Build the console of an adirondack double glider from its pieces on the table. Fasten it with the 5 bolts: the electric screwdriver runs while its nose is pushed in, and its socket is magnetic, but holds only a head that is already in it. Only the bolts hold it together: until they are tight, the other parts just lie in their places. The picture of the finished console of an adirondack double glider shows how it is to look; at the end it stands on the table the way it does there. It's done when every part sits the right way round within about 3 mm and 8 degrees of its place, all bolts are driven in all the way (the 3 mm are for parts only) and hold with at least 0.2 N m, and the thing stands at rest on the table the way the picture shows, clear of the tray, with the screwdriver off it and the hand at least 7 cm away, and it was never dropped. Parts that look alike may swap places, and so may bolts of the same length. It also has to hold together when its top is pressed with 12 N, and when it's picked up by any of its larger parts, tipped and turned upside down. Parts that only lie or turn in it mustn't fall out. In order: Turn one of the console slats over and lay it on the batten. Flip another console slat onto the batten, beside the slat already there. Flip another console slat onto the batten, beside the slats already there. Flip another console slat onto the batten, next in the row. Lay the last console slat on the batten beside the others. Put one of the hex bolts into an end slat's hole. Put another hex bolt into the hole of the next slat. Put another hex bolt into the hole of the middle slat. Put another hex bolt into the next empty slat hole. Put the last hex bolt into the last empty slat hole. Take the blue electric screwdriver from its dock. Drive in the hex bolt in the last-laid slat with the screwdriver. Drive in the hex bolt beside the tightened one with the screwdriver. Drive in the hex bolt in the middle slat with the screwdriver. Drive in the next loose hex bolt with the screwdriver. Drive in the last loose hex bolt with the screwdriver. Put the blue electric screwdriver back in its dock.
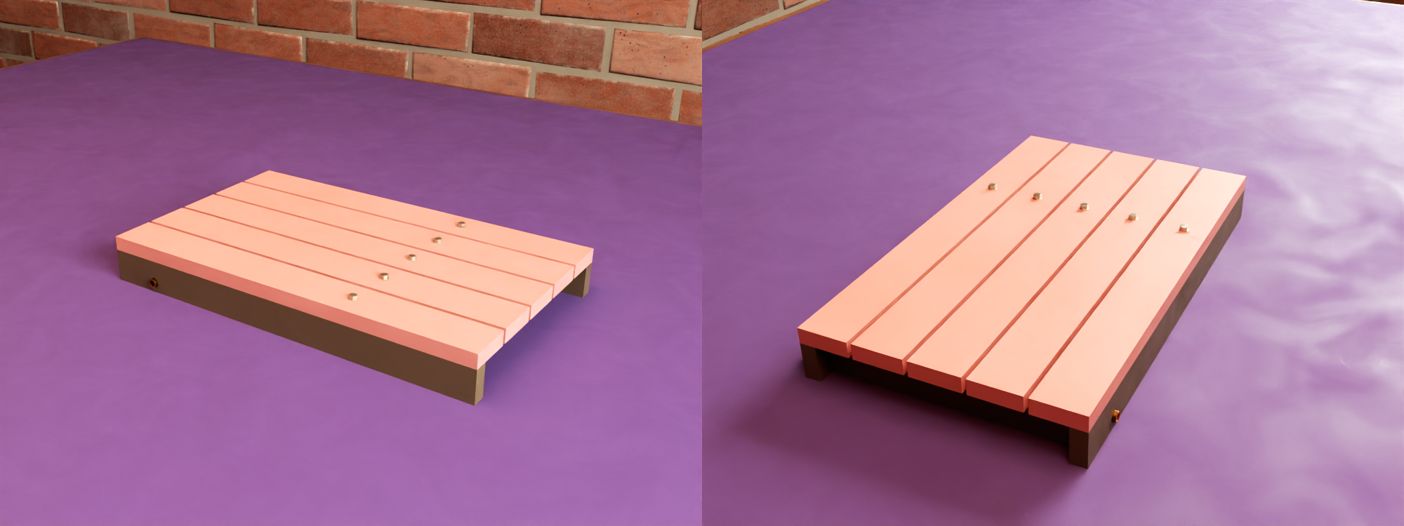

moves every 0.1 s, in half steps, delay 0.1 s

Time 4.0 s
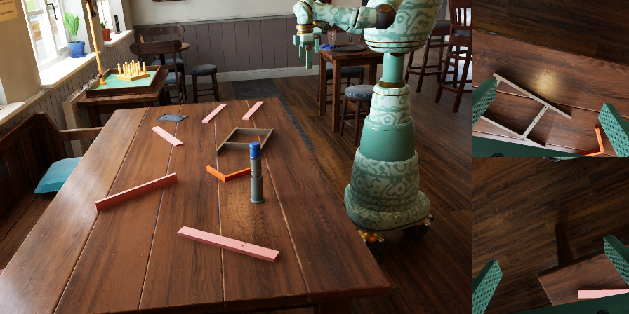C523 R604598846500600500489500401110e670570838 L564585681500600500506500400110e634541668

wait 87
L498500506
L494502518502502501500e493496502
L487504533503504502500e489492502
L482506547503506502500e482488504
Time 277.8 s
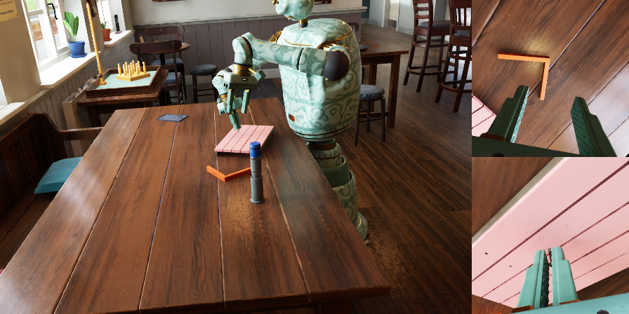C523 R493653692526593472572501570006e482613779 L492604597480598493414479453047e569564575

R570490420482502481500
R561490433484500485500
R546492449487500488500e518530466
R526496472
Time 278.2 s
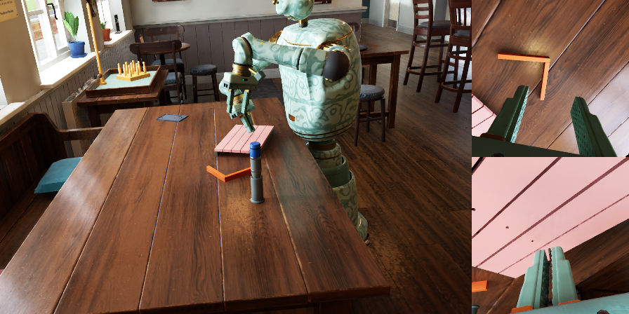C523 R507651676537584462572500569006e485619768 L492604597480598493414479453047e569564575

R511498488
hold
R500500500498500499500
hold
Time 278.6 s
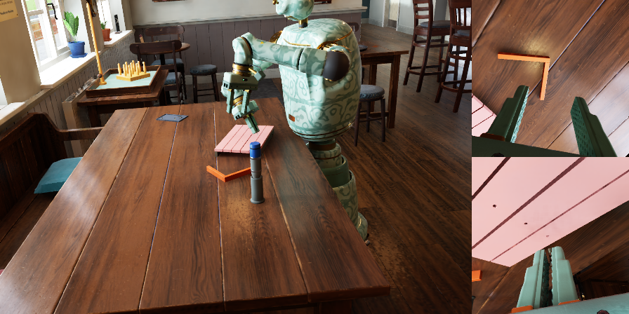C523 R510651672540582459572500569006e486622765 L492604597480598493414479453047e569564575

hold
hold
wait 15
R505506496503500500500
R512518487505500496500
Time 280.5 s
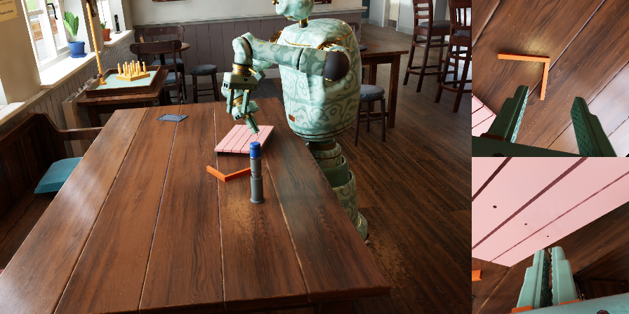C523 R510651672540582458572500569006e486622766 L492604597480598493414479453047e569564575

R512524484
R509522492502500497500
R504514498
hold
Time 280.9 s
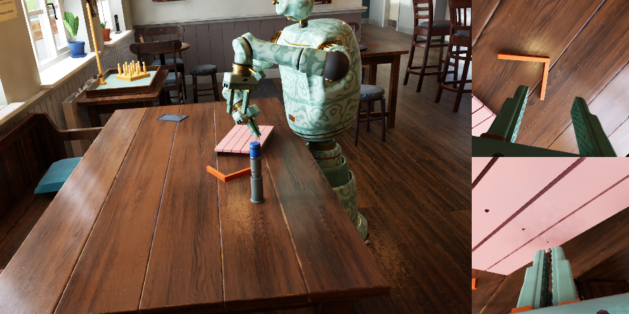C523 R512655670542582461572496569006e488624762 L492604597480598493414479453047e569564575

hold
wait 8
R500500500
R500502500
R503504500
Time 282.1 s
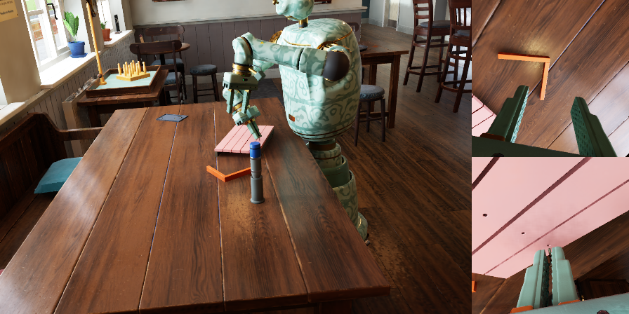C523 R512656670542582461572496569006e488624762 L492604597480598493414479453047e569564575

R503506500
R500506500
R500506500
R502508501
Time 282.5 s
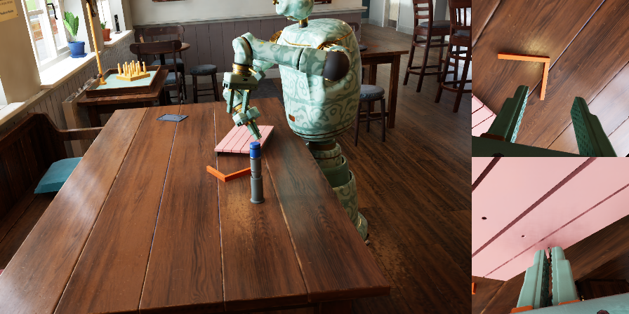C523 R512657670542582461572496569006e488625762 L492604597480598493414479453047e569564575

R500500500
hold
hold
R502500501
